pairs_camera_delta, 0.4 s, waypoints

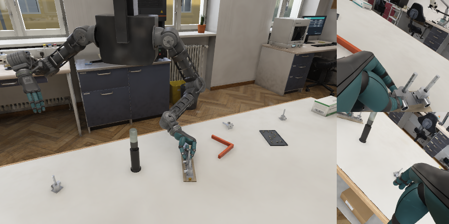R -616 -35 1024, -1 89 46, 64 37 -68, 96, tips 15 -12 123, 21 106 124, 4 106 125, -13 107 122. L 93 209 994, -4 88 -48, -100 -3 2, 4, tips 15 -31 124, 16 -55 125, 7 -45 63, -10 -43 56. Base. Camera 685, 1 -89 -46

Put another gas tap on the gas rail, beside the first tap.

R: position x=+0 y=+0 z=+0 | L: position x=+0 y=+0 z=-1 grip=+1 thumb thumb_x=+0 thumb_y=+2 thumb_z=+0 index index_x=+0 index_y=-2 index_z=+0 middle middle_x=+0 middle_y=+0 middle_z=+0 ring ring_x=+0 ring_y=+0 ring_z=+0 | base forward=+0 left=+0 turn_left=+0.0
